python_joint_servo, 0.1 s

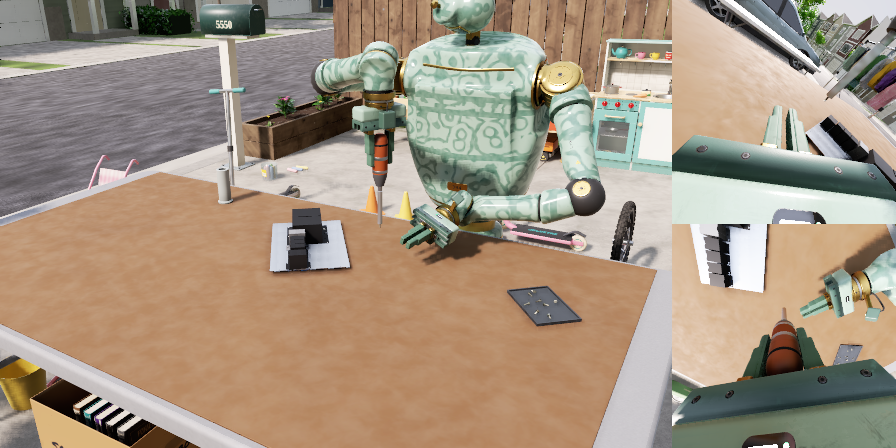R joints 106 9 -79 71 137 -128 49, 555 -27 276, 1 1 -100, -86 52 0, 35. L joints 53 28 -92 108 -20 -82 -39, 526 32 77, 96 -25 -13, -19 -92 35, 8. Torso joints 266. Base. Camera 1736 634 662, -77 -51 -37, -54 84 -3
right.servo_j([1.858, 0.165, -1.386, 1.242, 2.394, -2.230, 0.858])
right.gripper.move(0.035)
left.servo_j([0.926, 0.490, -1.608, 1.888, -0.347, -1.435, -0.686])
left.gripper.move(0.008)
torso.move(0.266)
base.move(0.000, 0.000, 0.000)

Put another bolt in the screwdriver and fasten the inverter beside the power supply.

right.servo_j([1.854, 0.276, -1.401, 1.346, 2.403, -2.213, 0.900])
right.gripper.move(0.000)
left.servo_j([0.868, 0.570, -1.488, 1.969, -0.229, -1.348, -0.531])
left.gripper.move(0.009)
